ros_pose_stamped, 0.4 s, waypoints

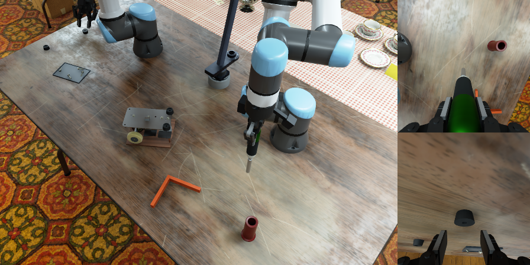R 184 -771 810, 56 32 -76, -50 87 0, 45. L 381 441 1102, 0 0 -100, 96 27 0, 31. Camera 925 739 1859, -46 -43 -78, -68 73 0
right_pose: {position: {x: 0.1839, y: -0.7707, z: 0.8100}, orientation: {x: -0.243, y: 0.907, z: 0.087, w: 0.334}}
right_gripper: {position: 0.0447}
left_pose: {position: {x: 0.3806, y: 0.4411, z: 1.1017}, orientation: {x: 0.605, y: 0.796, z: -0.002, w: 0.000}}
left_gripper: {position: 0.0309}

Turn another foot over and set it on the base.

right_pose: {position: {x: 0.1834, y: -0.7704, z: 0.8066}, orientation: {x: -0.243, y: 0.907, z: 0.087, w: 0.334}}
left_pose: {position: {x: 0.3808, y: 0.4409, z: 1.1026}, orientation: {x: 0.605, y: 0.796, z: -0.001, w: -0.001}}
left_gripper: {position: 0.0010}
